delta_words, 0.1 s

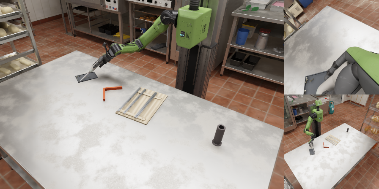R -356 770 1397, -70 52 -49, -25 46 85, 21, tips 16 17 124, 24 53 126, 7 54 125, -10 43 56. Base. Camera 845, 0 59 81, 100 0 0

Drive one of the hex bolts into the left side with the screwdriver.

R up 4 near 2 tipaway 0 close 15t502520496i497491497m499487493 B500500500
